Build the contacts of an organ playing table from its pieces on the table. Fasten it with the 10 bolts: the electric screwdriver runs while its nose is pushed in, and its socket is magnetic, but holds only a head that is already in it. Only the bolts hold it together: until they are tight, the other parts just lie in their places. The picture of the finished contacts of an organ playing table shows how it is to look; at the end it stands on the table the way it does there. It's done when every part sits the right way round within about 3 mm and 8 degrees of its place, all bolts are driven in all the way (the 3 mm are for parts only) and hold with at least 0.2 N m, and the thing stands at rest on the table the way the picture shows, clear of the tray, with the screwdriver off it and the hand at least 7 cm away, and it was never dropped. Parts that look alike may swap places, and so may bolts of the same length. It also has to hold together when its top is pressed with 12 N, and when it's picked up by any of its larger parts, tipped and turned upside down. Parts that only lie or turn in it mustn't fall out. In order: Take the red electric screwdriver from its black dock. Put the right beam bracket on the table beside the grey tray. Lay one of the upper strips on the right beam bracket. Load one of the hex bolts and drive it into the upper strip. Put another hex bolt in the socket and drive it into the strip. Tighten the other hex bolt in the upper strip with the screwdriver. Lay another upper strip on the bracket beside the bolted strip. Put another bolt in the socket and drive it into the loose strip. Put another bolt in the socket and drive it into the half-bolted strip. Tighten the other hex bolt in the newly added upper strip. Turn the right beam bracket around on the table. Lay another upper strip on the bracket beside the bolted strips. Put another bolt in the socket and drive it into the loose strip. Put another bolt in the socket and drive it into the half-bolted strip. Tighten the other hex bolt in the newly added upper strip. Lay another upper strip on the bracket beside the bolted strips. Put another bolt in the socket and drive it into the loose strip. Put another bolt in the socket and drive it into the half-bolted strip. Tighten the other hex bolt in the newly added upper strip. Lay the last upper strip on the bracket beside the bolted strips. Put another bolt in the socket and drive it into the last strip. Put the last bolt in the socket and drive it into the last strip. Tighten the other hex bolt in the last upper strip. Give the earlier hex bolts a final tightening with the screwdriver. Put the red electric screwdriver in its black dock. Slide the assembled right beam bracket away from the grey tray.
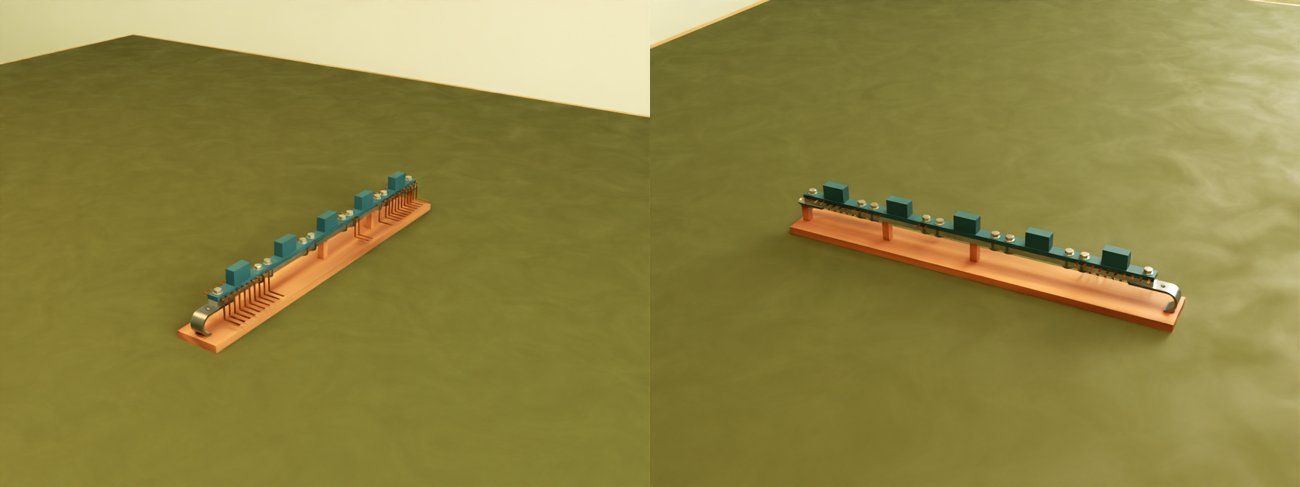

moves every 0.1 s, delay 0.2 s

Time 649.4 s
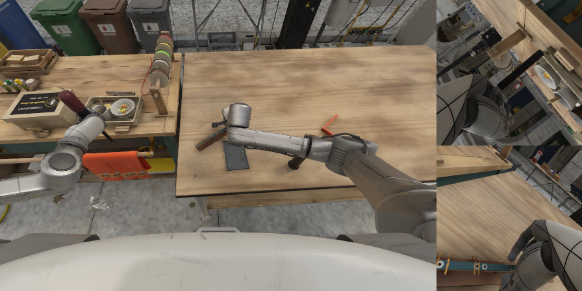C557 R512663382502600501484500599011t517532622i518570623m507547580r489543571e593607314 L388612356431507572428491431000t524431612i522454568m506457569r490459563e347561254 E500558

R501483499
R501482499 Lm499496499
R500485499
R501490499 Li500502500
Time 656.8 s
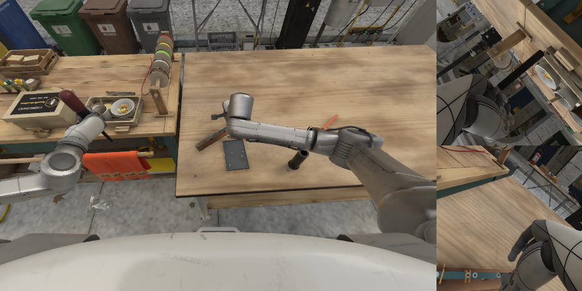C557 R512653383502600501484500599011t517532622i518570623m507547580r489543571e595603317 L388612356431507572428491431000t524431612i522455568m506457569r489459563e347561254 E500558

hold
hold
Li501501499
Lm499496499
hold
hold
hold
hold
Li499501500
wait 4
Li500501499
Lr500498499
hold
hold
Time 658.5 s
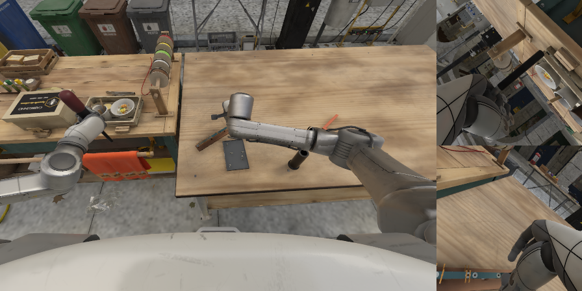C557 R512653383502600501484500599011t517532622i518570623m507547580r489543571e595603317 L388612356431507572428491431000t524431612i522455569m506457569r489459563e347561254 E500558

Lm501496499
hold
Lr500499498
hold
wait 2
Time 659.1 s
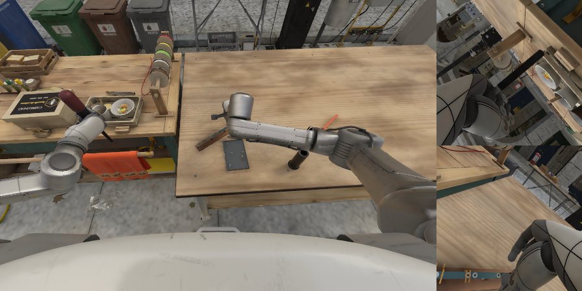C557 R512653383502600501484500599011t517532622i518570623m507547580r489543571e595603317 L388612356431507572428491431000t524431612i522455569m506457569r489459563e347561254 E500558

hold
Lm499496499
Li500500499
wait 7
Li499501500
hold
hold
Lr499499498
hold
Li500501499
hold
Lm501496499
hold
Li501501499r500499498
hold
hold
Lr500499499
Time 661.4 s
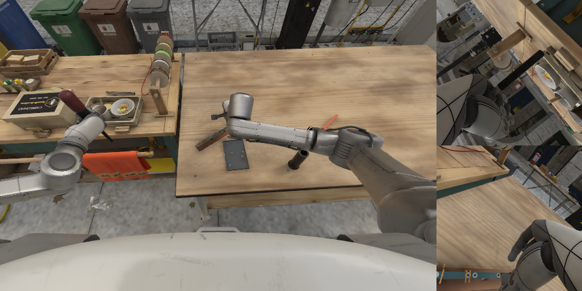C557 R512653383502600501484500599011t517532622i518570623m507547580r489543571e595603317 L388612356431507572428491431000t524431612i522455568m506457569r489459563e347561254 E500558

hold
Li499501499m499496499
hold
hold
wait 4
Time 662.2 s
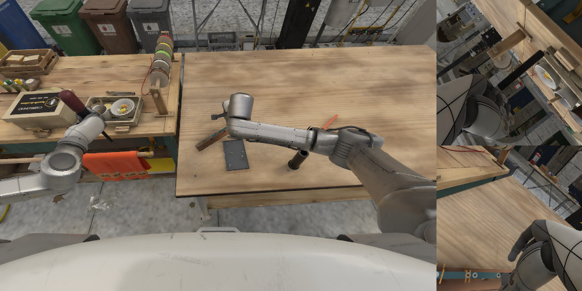C557 R512653383502600501484500599011t517532622i518570623m507547580r489543571e595603317 L388612356431507572428491431000t524431612i522455568m506457569r490459563e347561254 E500558

Lr501498498
hold
hold
Lr500499498
hold
Li500501500r499499498
hold
hold
hold
hold
Lm501496499
hold
hold
hold
hold
hold
Li500500499m499496499r500499499
hold
hold
Li500501499
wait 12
Lr499499498
Li499501500
hold
hold
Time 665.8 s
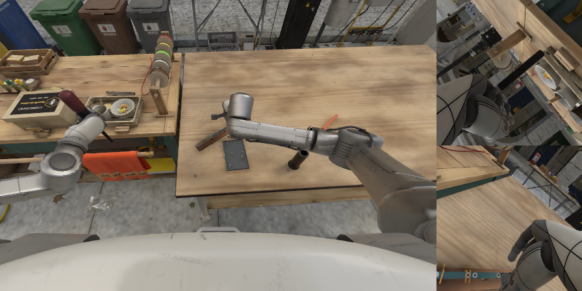C557 R512653383502600501484500599011t517532622i518570623m507547580r489543571e595603317 L388612356431507572428491431000t524431612i522455569m506457569r489459563e347561254 E500558

Lm501496499r500499498
hold
hold
Li500501499
Lr500499498
hold
Lm499496499
Li500501499
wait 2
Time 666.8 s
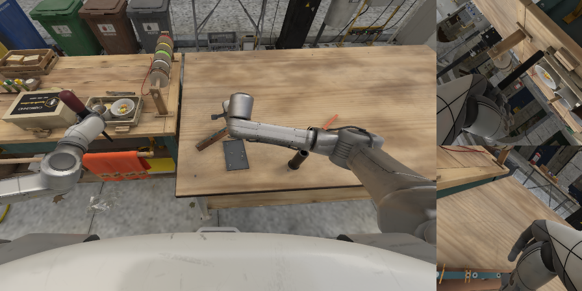C557 R512653383502600501484500599011t517532622i518570623m507547580r489543571e595603317 L388612356431507572428491431000t524431612i522455569m506457569r489460563e347561254 E500558

Lr501498498
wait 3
Li501501499
R504498501500498501500 Lr499499499
R508496503500495501500
R515495508500492500500
R522495514500489500500
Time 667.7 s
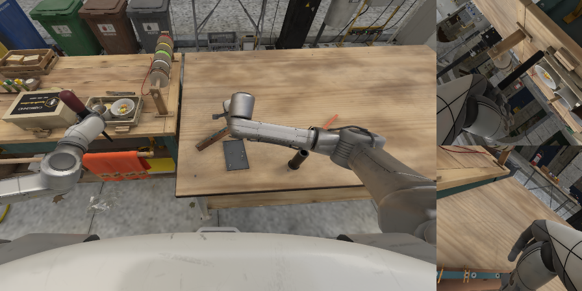C557 R512653383502600500481500598011t517532622i518570623m507547580r489543571e596602317 L388612356431507572428491431000t524431612i523455568m506457569r490459563e347561254 E500558

R528496519500487500500e523478503 Li499501499
R530498520500486501500
R531500521500487501500
R531502521500487500500
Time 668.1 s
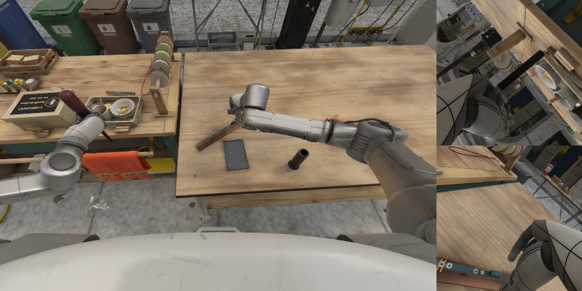C557 R522651390502600501465500594011t517532622i518570623m507547580r489543571e604596317 L388612356431507572428491431000t524431612i523455568m506457569r489459563e347561254 E500558

R530504520500487500500
R528505518500487501500
R522507514500489501500 Lm501496499
R515506510501492500500
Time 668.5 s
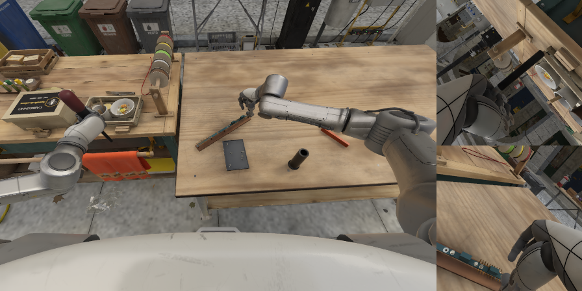C557 R534653399502600501447500585011t517532622i518570623m507547580r489543571e611587318 L388611356431507572428491431000t524431612i522455568m506457569r489459563e347560254 E500558

R508503504501495500500
R503500501
Lr500499498
R501499499
